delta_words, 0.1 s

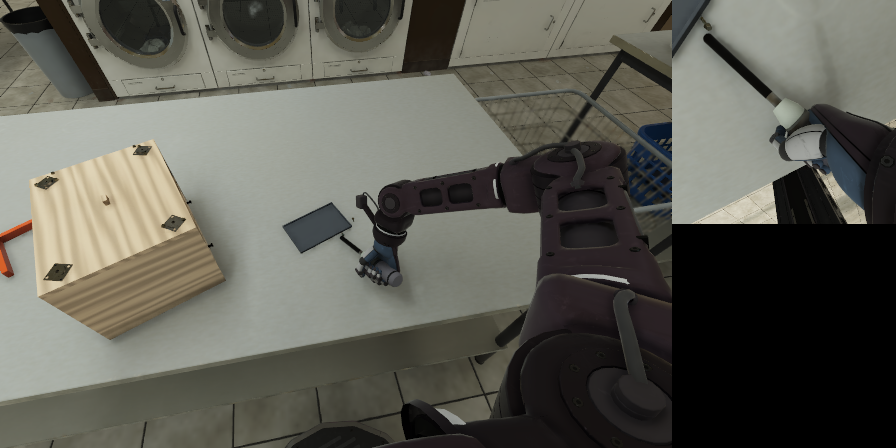R 49 599 320, -65 52 -55, 56 82 12, 0, tips 30 53 86, 17 30 59, 5 29 59, -8 25 55, -18 25 53. Base. Head -26 51. Camera 635, 0 78 62, 100 0 0

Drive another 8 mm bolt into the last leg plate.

R left 5 away 4 tipaway 0t499502499i502509486m500509491r499510491l500509486 B500500500 E501500
